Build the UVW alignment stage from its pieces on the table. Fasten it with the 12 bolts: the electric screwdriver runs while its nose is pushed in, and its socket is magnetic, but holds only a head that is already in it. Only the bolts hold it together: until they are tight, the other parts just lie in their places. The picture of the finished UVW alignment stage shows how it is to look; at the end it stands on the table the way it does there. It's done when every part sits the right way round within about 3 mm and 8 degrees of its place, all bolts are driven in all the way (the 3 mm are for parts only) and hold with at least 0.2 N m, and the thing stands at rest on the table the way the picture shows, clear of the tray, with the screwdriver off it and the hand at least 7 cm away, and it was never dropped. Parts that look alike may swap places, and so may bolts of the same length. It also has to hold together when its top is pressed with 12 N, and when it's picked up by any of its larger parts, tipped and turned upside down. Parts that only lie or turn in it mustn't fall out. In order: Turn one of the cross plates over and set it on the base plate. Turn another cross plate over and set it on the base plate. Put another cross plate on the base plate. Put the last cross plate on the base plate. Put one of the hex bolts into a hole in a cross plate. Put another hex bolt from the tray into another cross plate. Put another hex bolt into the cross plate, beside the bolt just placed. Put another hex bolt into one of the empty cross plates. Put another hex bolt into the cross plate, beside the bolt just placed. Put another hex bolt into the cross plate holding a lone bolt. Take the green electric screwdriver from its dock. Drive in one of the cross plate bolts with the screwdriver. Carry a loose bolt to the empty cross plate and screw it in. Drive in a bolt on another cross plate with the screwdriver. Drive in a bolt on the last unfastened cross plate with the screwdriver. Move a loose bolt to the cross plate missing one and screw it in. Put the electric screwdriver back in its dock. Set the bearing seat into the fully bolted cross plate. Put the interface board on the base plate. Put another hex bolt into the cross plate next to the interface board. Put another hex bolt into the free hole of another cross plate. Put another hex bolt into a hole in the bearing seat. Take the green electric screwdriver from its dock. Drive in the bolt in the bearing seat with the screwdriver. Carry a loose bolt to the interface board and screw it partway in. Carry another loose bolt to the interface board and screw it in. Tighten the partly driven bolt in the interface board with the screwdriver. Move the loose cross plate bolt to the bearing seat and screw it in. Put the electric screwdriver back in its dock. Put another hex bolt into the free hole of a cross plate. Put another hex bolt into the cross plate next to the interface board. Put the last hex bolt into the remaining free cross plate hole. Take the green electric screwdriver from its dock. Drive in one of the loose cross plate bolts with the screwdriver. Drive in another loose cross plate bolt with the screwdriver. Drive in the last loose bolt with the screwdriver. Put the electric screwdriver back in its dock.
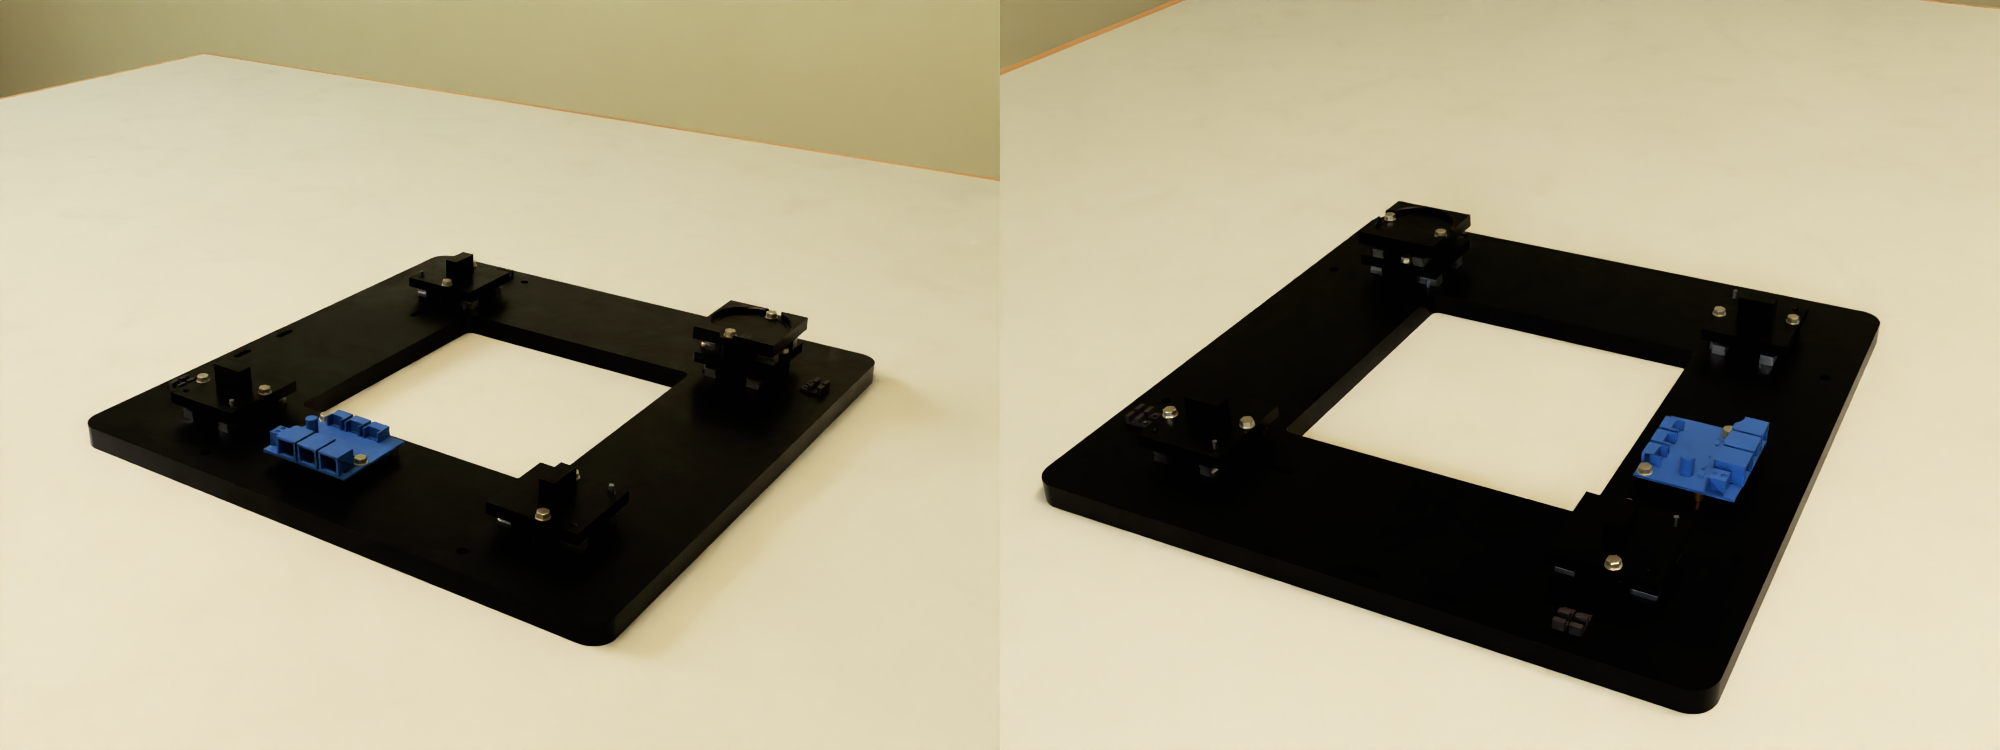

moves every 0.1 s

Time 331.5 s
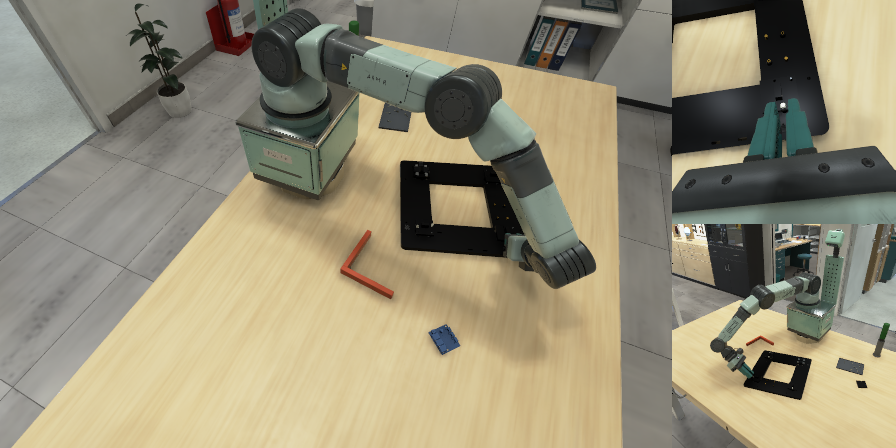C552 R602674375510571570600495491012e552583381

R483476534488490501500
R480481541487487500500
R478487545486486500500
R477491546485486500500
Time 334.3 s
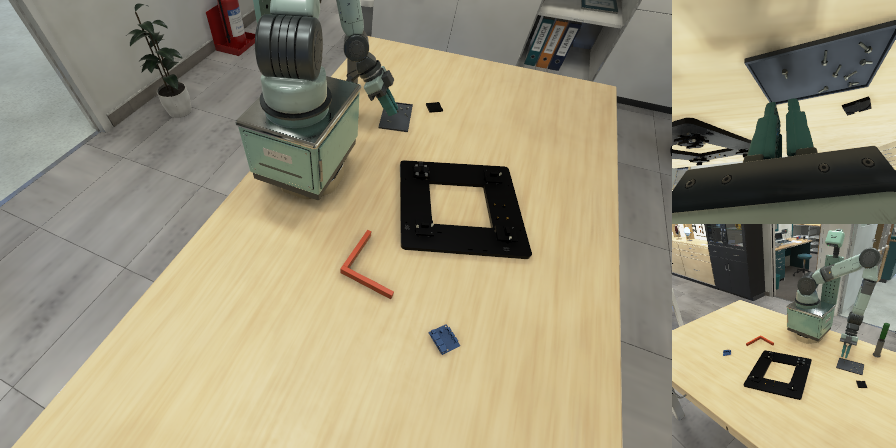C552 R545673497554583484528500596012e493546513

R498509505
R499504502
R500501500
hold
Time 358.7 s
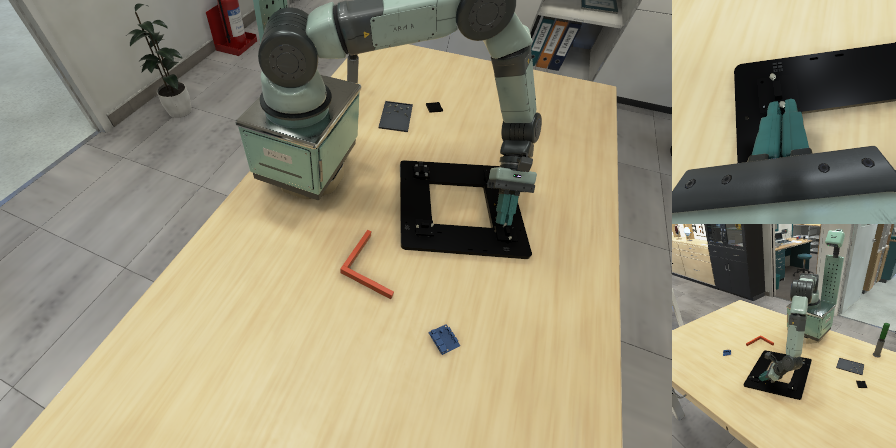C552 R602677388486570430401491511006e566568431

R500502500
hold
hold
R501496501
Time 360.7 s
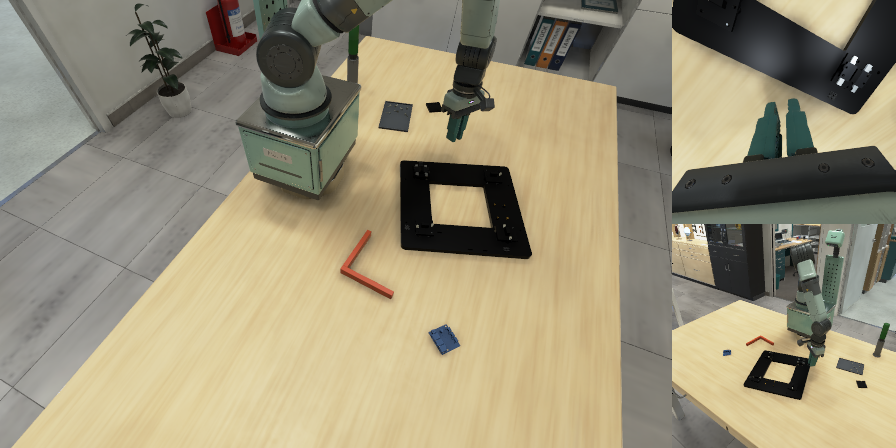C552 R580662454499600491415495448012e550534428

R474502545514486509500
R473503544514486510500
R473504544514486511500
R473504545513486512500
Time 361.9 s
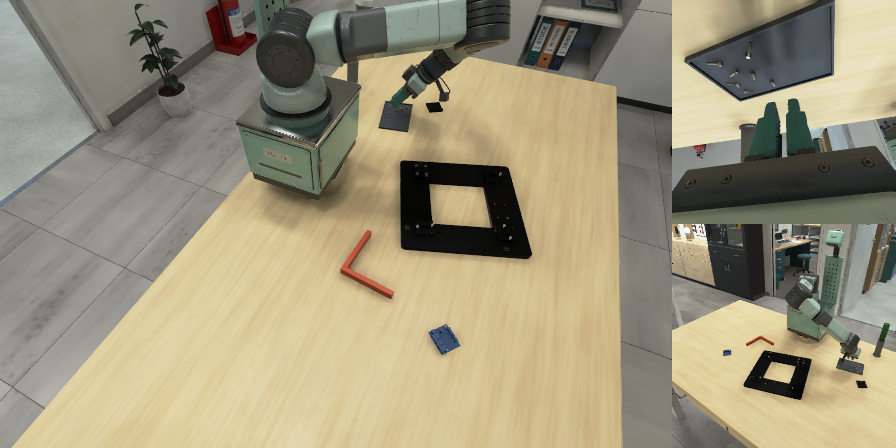C552 R545671508444580522463500407012e567576430

R490515512502496505500
R496510504
R499504501500499500500
hold
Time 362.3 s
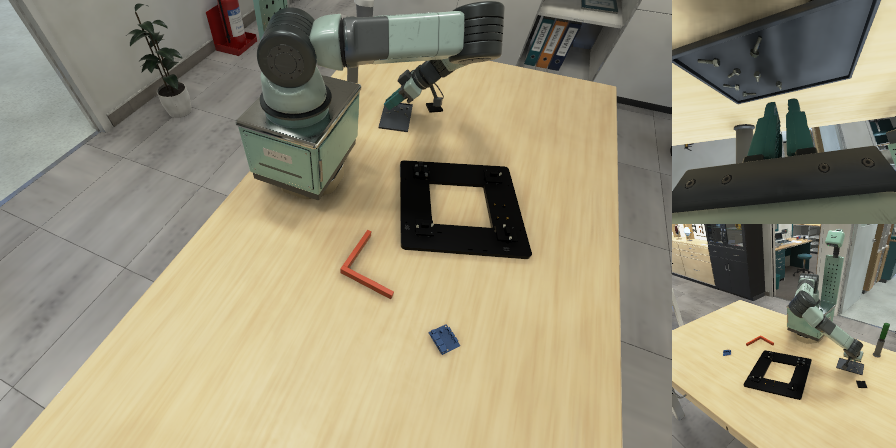C552 R542675511439577521467500406012e568583433

hold
hold
hold
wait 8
R500502500
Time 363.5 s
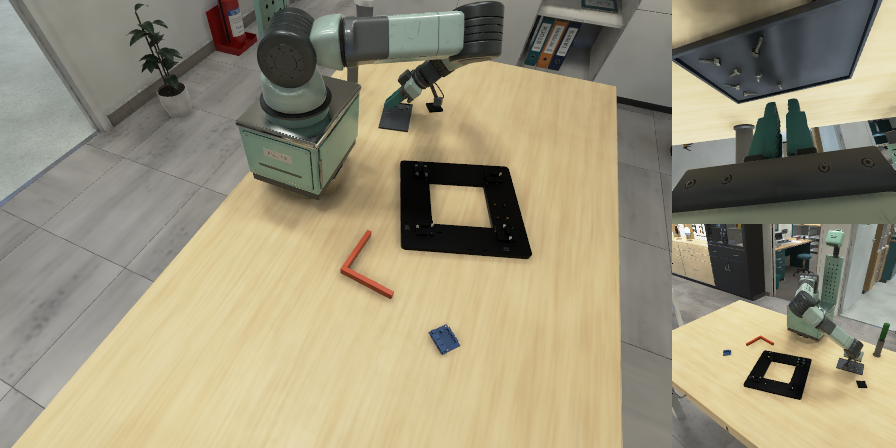C552 R542675511439577521467500406012e568583433

R500507500
R500512500
R500513500
R500510500
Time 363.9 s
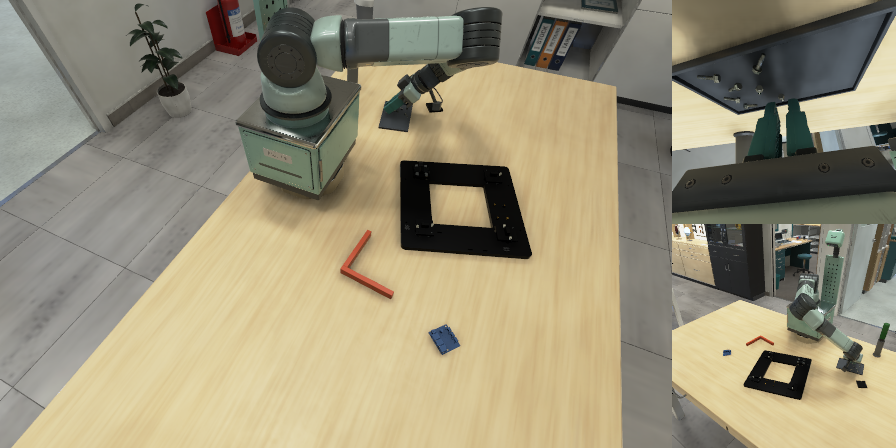C552 R542680511439577521467500406012e568586434

R500507500
R500505500
hold
hold
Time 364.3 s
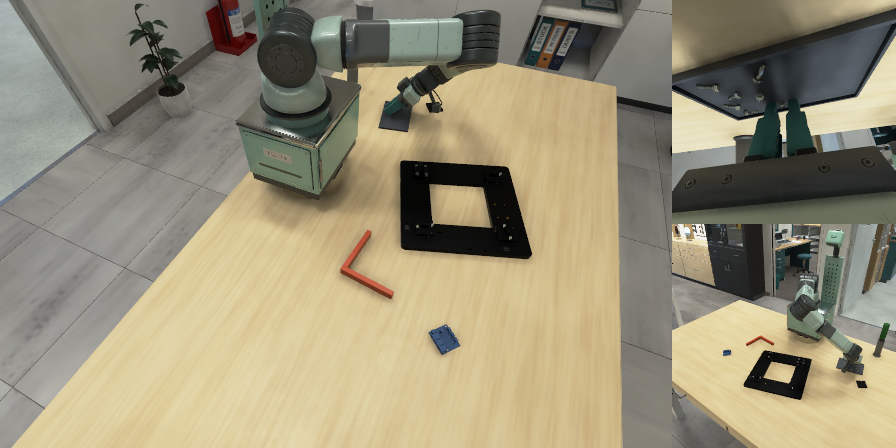C552 R542681511439577521467500406012e568587434

R500501500500501500494
hold
R500501500500500500500
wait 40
R500499500
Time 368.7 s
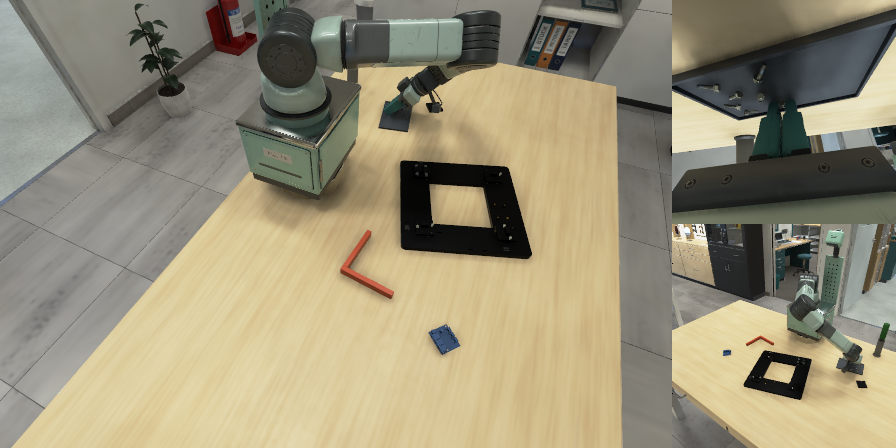C552 R542681511439577522466500406006e568587434

R499492500
R502482496500500498500
R510473487498500494500
R518470476496499489500
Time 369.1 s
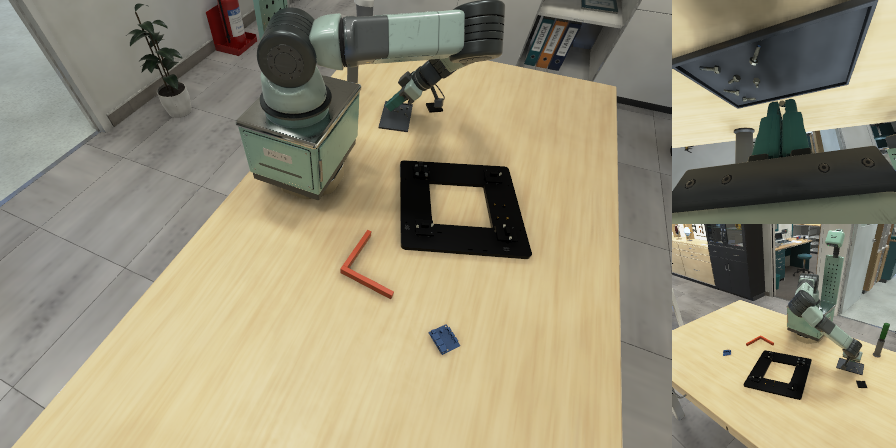C552 R544674509443579521466500406006e568580432

R524474469495498485500e491451484
R529479463494498482500
R531485460494498480500
R533488457493498479500
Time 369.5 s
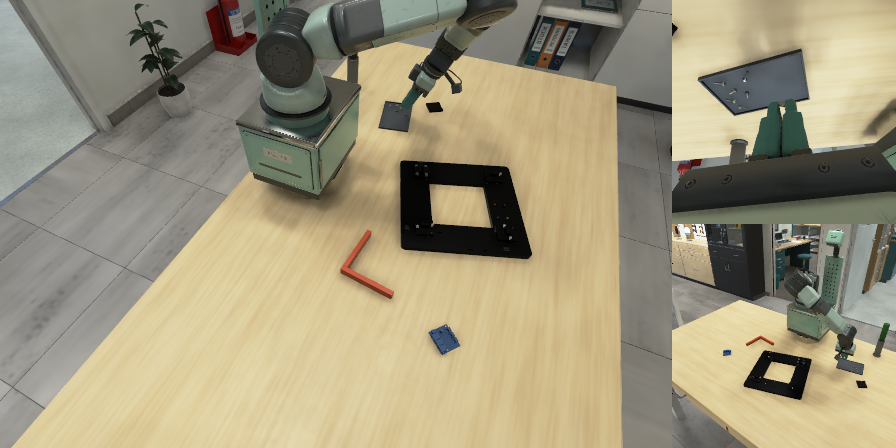C552 R555665494464593512469501405006e563558426

R533491456493499480500
R533493457494499480500
R533496457494498479500
R533498458494498479500
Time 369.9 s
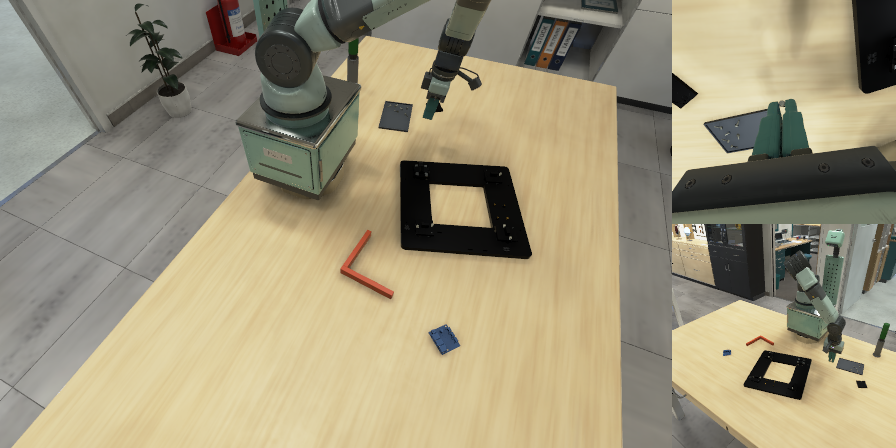C552 R569662475493600503471501404006e554541425

R531500460494498480500e484475514
R528501464494499482500
R523501470495499484500
R519500474496499486500
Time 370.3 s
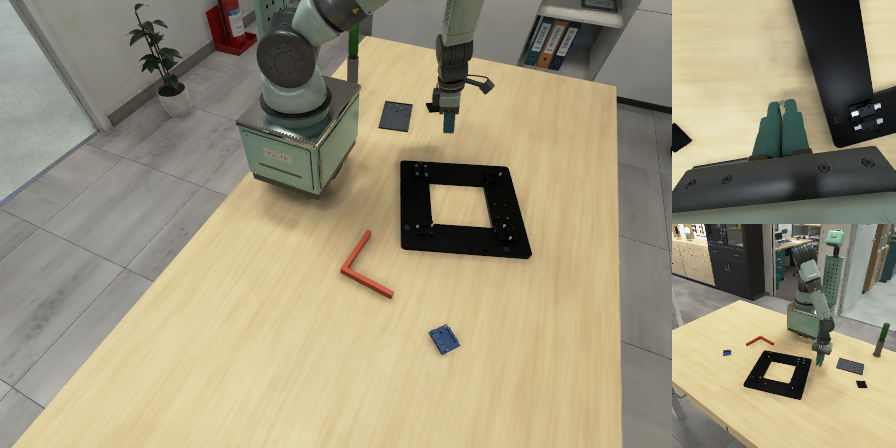C552 R580663459520598494473500404006e549533431

R517501476497499488500
R518503475497499488500
R521506472497499486500
R525507469496499484500
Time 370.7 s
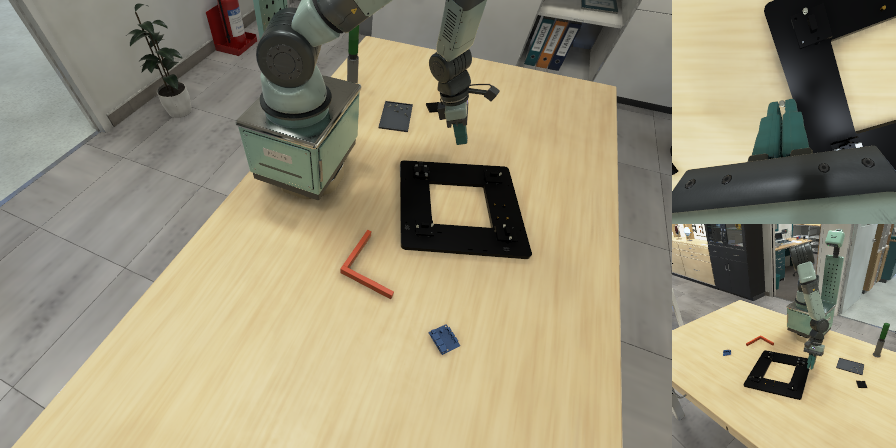C552 R588664448537592490474500403006e550534426

R529510465496499482500
R529513465496498481500
R524518469496498483500
R517520478497499487500
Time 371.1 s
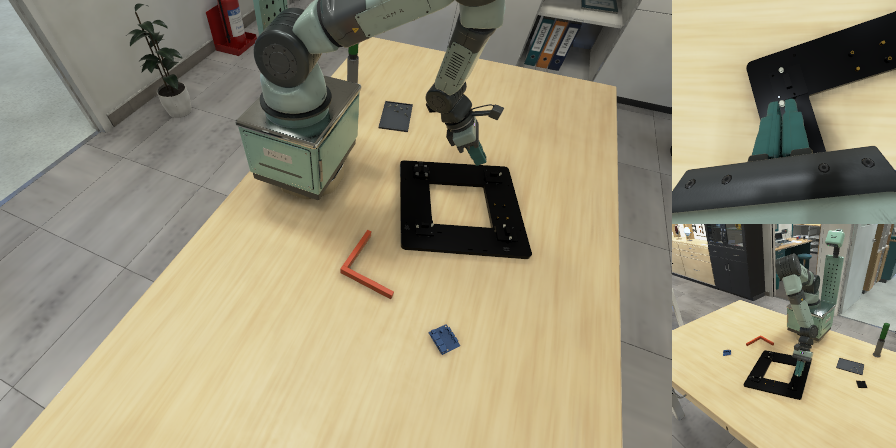C552 R599669434559579486477500403006e556547413

R510518487
R504513495
R501507498
hold
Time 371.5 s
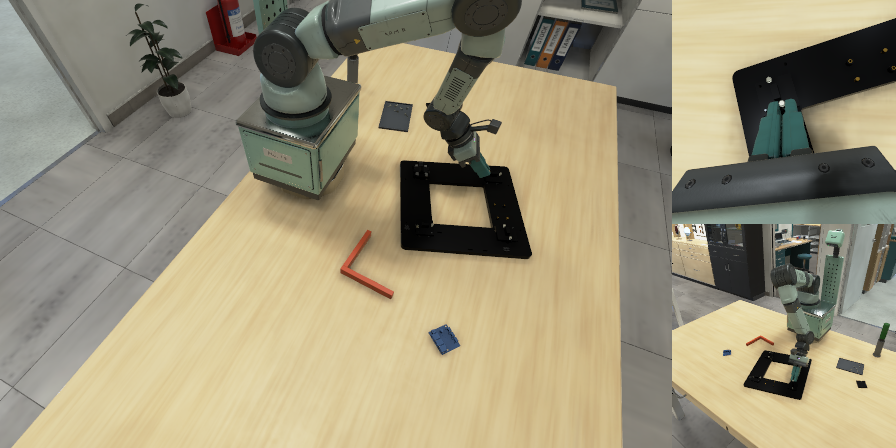C552 R601675430564576485477500403006e558555409

hold
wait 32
R501501501
R501502501
hold
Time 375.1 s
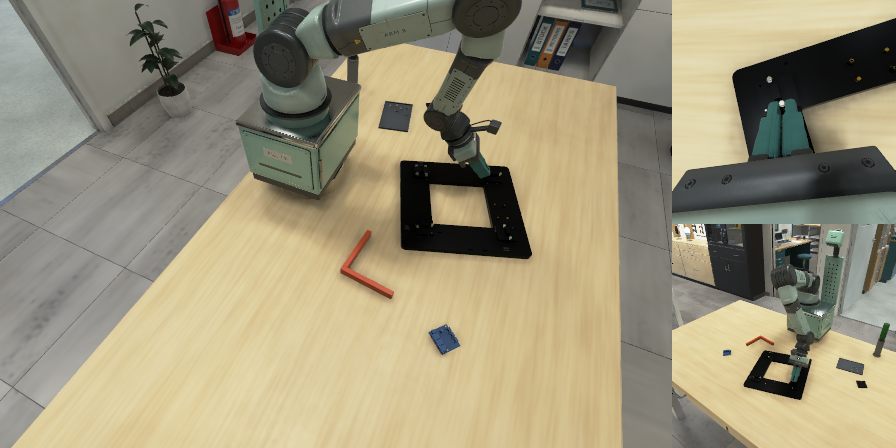C552 R602676431564576485477500403006e559556409

R500501500
R500502500
R500503500
R501503501
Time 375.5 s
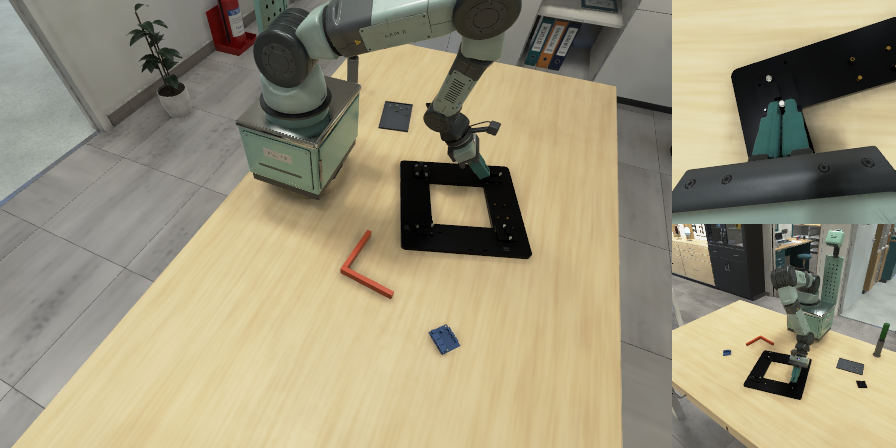C552 R602677431564576485477500403006e559556409

hold
hold
hold
hold
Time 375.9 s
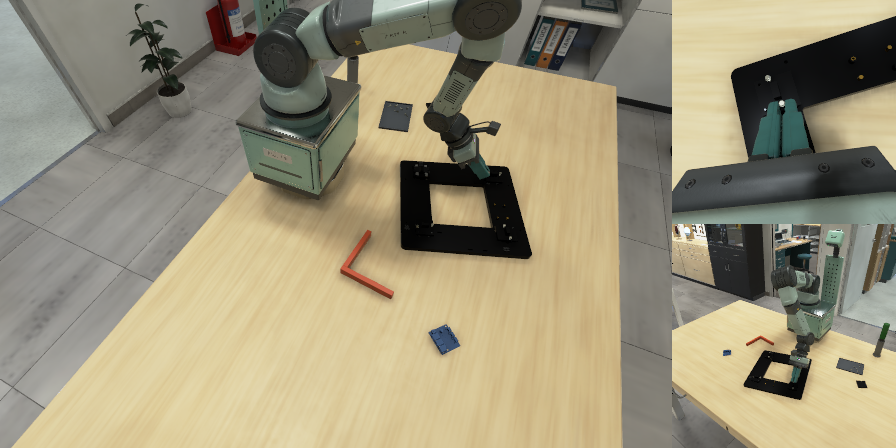C552 R602677431564576485477500403006e559557410

hold
hold
hold
hold
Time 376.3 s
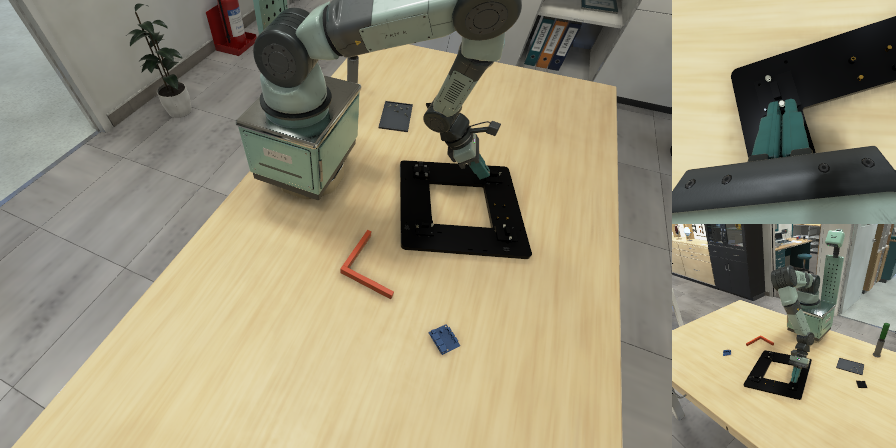C552 R602677431564576485476500403006e559557410

hold
hold
hold
hold
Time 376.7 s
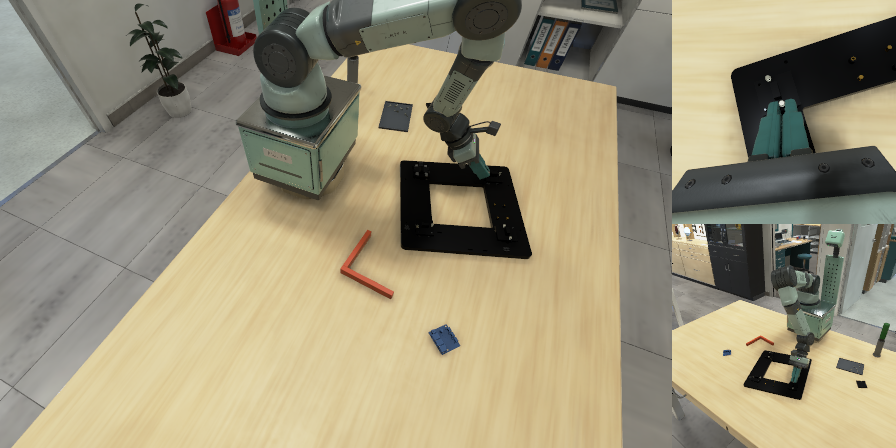C552 R602677431564576485476500403006e559557410

hold
hold
hold
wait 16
R500498500
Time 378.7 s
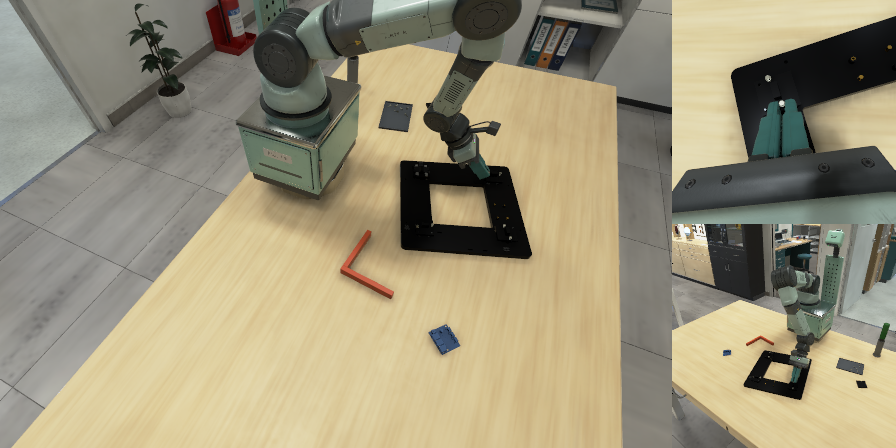C552 R602677431564576485477500403006e559557410

R500497500
R500498500502500500500
hold
R500501499
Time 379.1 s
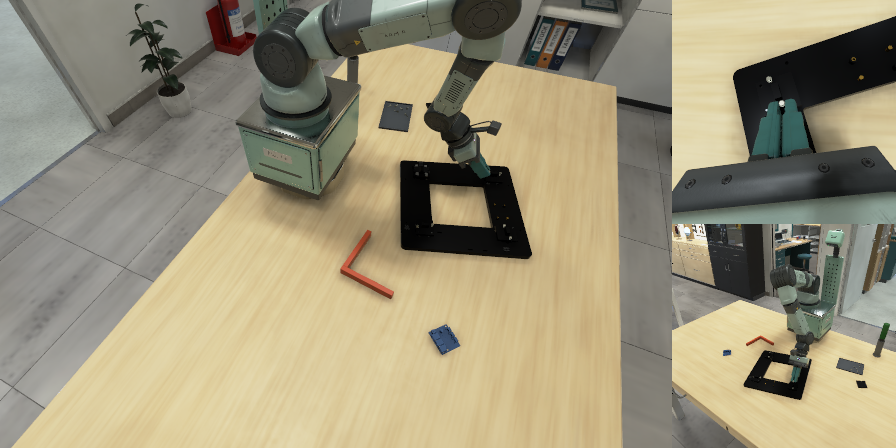C552 R602676431564576486477502403006e559556409

R499502500
R499503500
hold
R500501500
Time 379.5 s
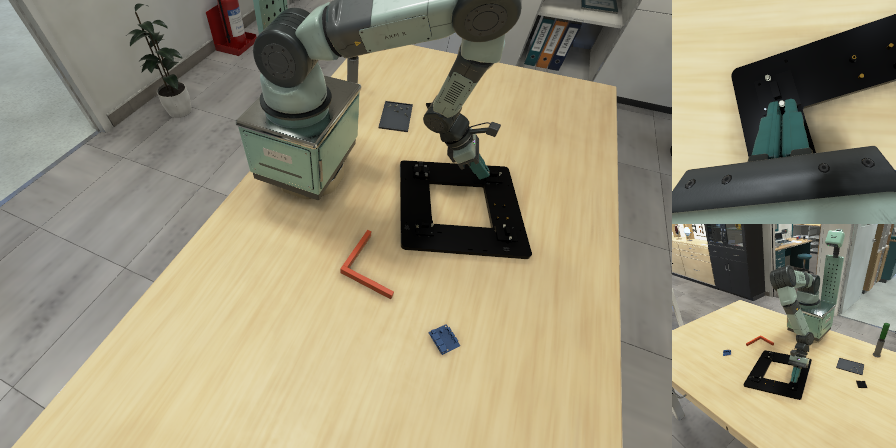C552 R602677431564576486477502403006e559557408

hold
hold
hold
hold
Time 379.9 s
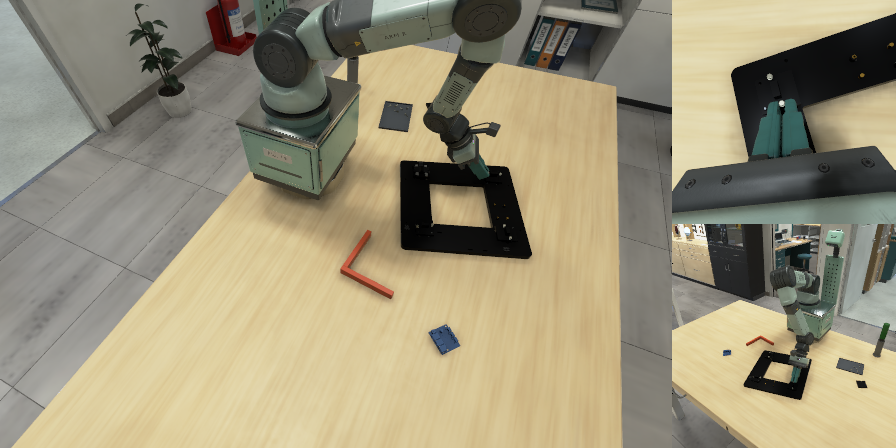C552 R602677431564576486477502403006e559557408

hold
hold
hold
hold
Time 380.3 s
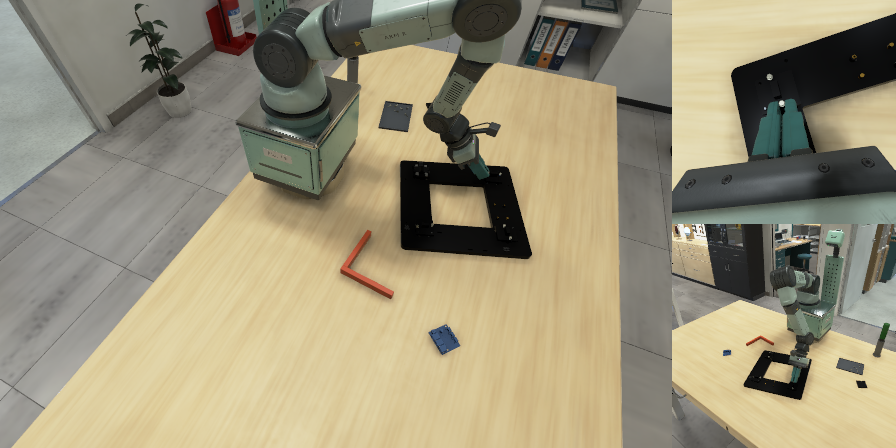C552 R602677431564576486477502403006e559557408

hold
hold
hold
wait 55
R500501500
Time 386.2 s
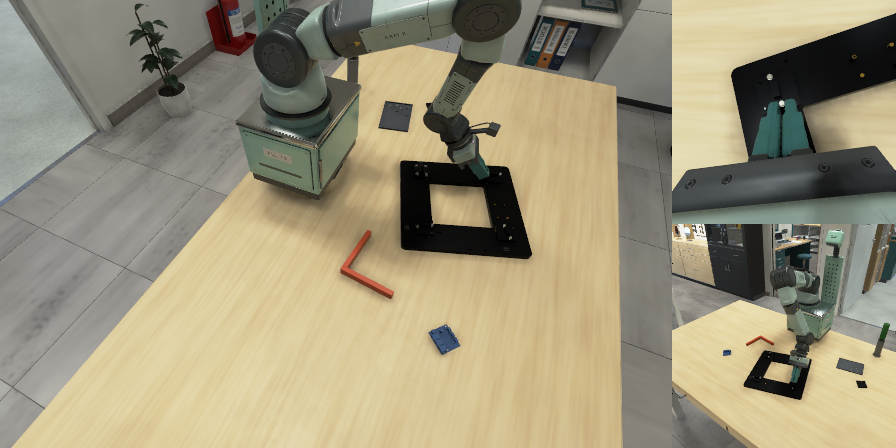C552 R602677431564576486477502403006e559557408

R500503500
R500503500501500500506
R500502500
hold
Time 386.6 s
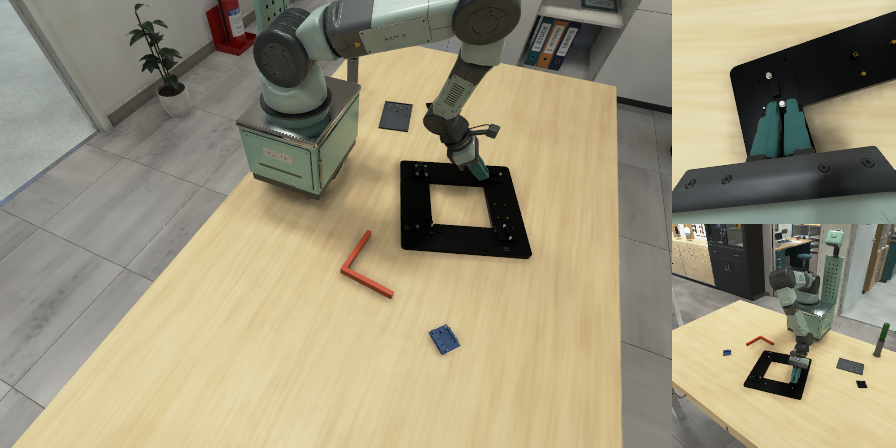C552 R602678431564576487477503403012e559558408

hold
R500497500
R498491500
R496481502500500500540
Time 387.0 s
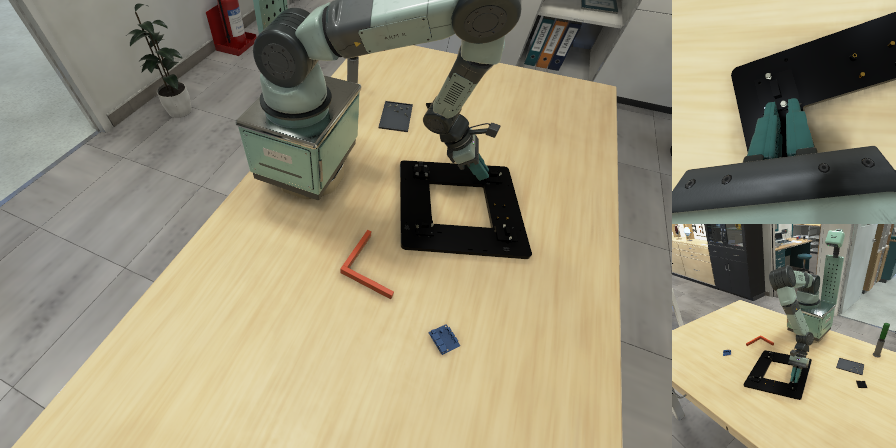C552 R601676431564576487477503403012e558556408

R495467505500501500540
R495457509500504501536
R492455515500507503500
R487459519501510504500e479458527
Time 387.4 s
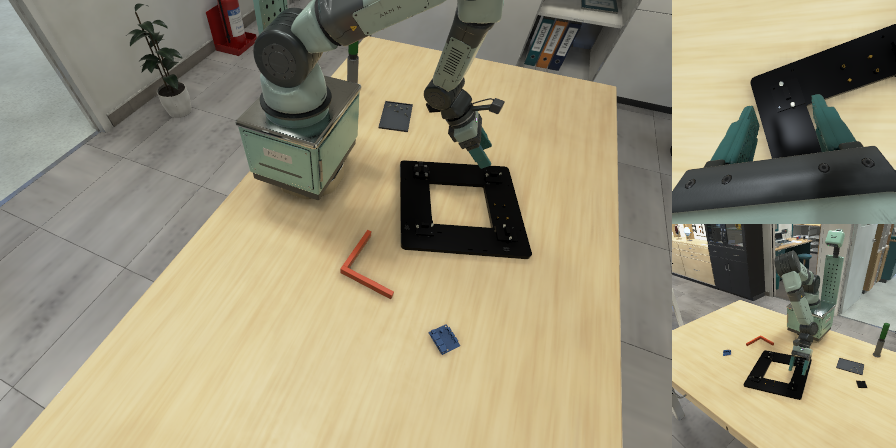C552 R599660434562577483471502404062e552540414

R482462524501513504500
R479467526501514504500
R479472528502514505500
R479476529502515505500
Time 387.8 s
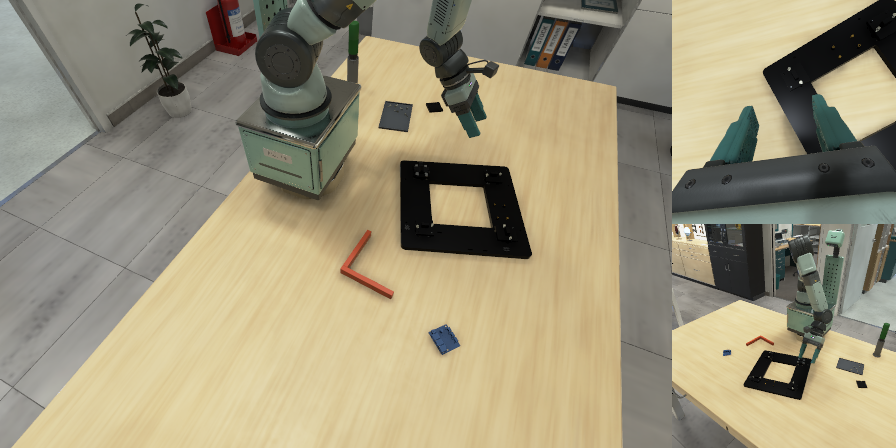C552 R591646445553581474453503412062e543526427

R477478529502516505500
R475479532503517505500
R474480534504518505500e490491516
R472481536504520505500
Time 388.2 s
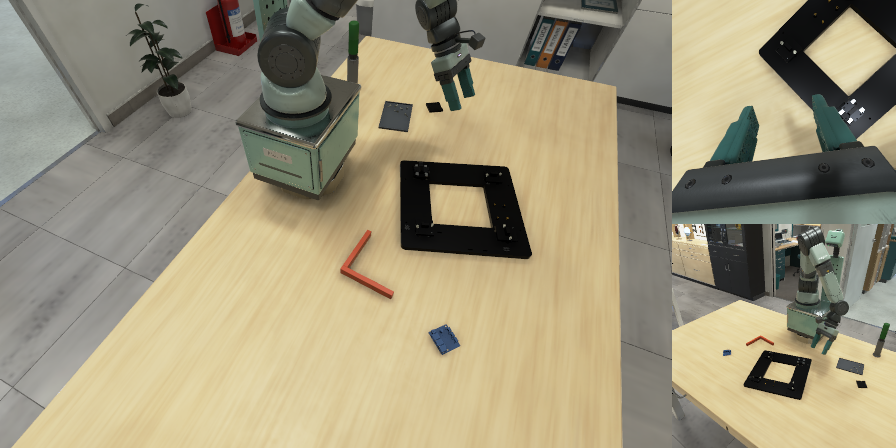C552 R581636459540585467433503426062e537520436

R472483537504521505500
R473485539505520505500
R473487540506520505500
R472488540506521504500
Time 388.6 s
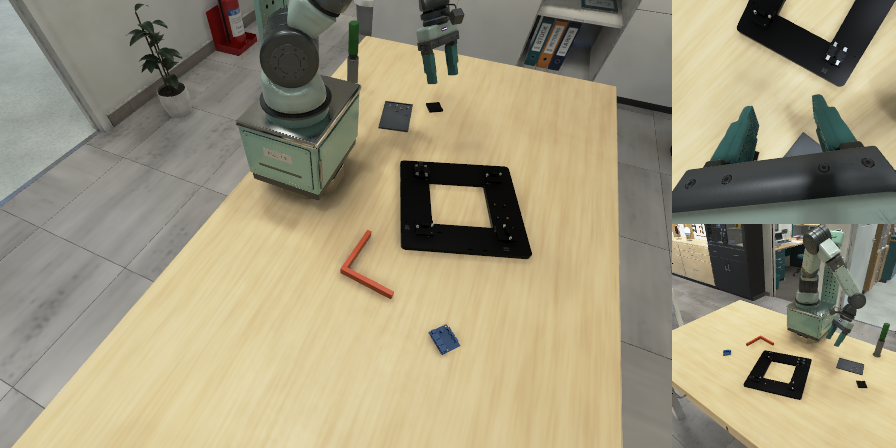C552 R569630475524590464414502449062e535519443

R470489541506522504500
R469490542506521503500
R470492539506521503500
R469492540507522502500e500503514
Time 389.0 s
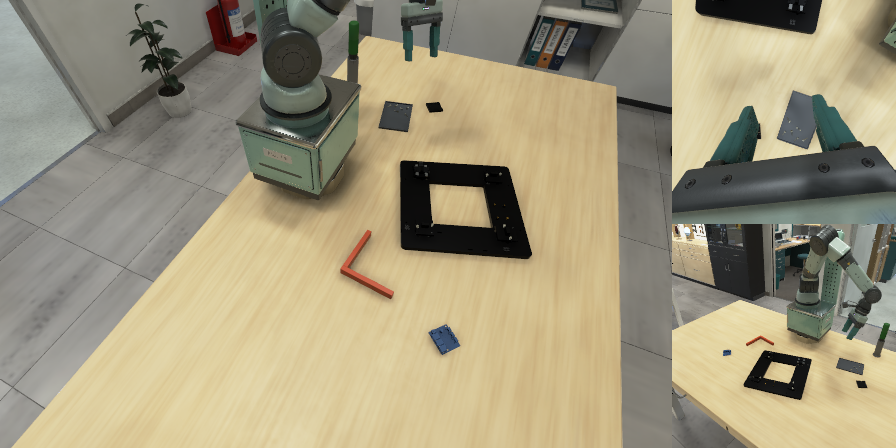C552 R556625493508594467402501479062e534519451

R469493539507521501500
R468494541508521501500
R468495541508521501500
R469495541507522500500
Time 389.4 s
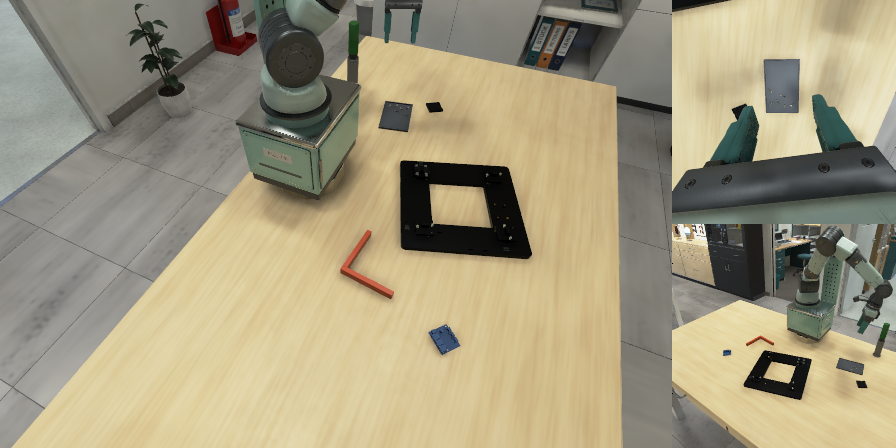C552 R543622511498597476401501510062e532520458

R469496541507522499500
R469497541507522498500
R469498541507521498500
R468500542507522498500
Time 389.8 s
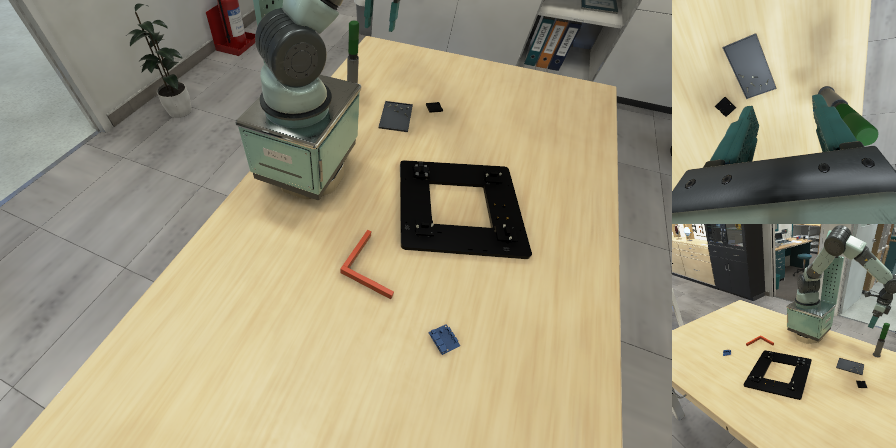C552 R530621528495599487409501542062e527520467

R469501542507522497500
R471503539507521496500
R474504535506518496500
R479505528504515497500
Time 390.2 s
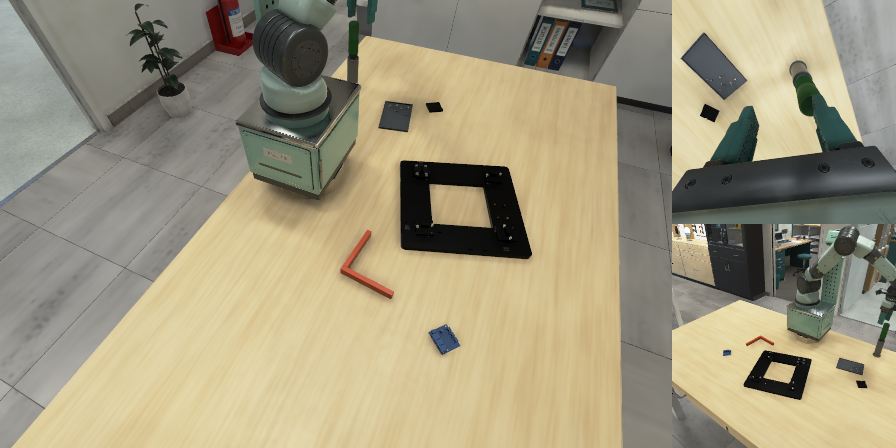C552 R518622545498600497426501567062e520521477

R487506519503510498500
R493506510502505499500e499504507
R498503504
hold
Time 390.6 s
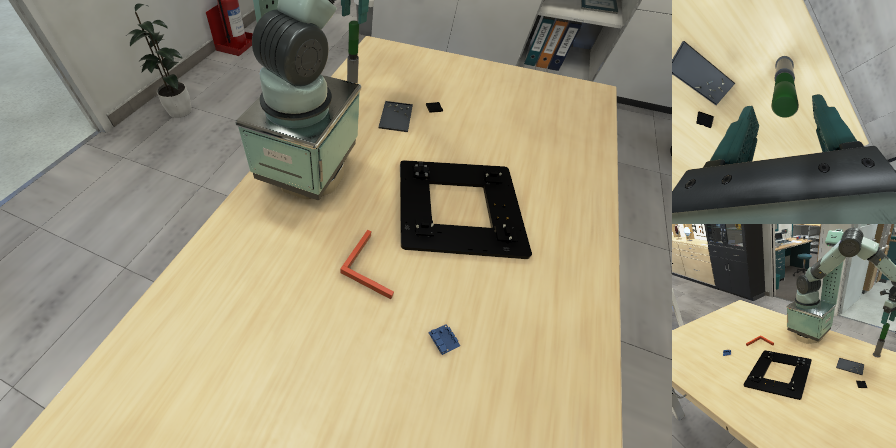C552 R514624551500600500433500574062e518522481

hold
hold
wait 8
R500503500
R500516501
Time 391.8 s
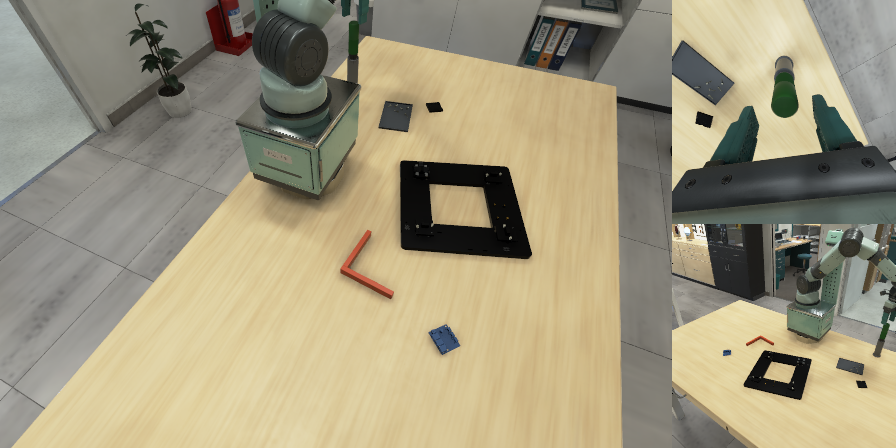C552 R514625551500600500433500574062e518523481

R499529501
R499533500
R500531499
R501526499
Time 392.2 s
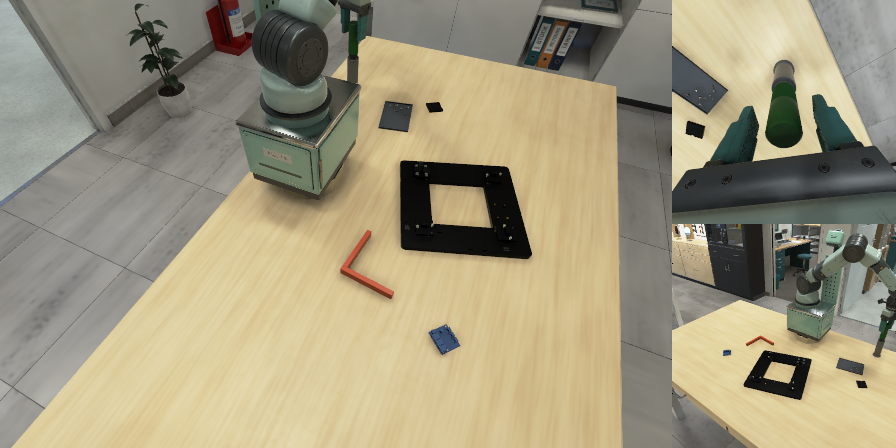C552 R514639551500600500433500574062e520528487

R501521500
R500514500
R500509500
hold
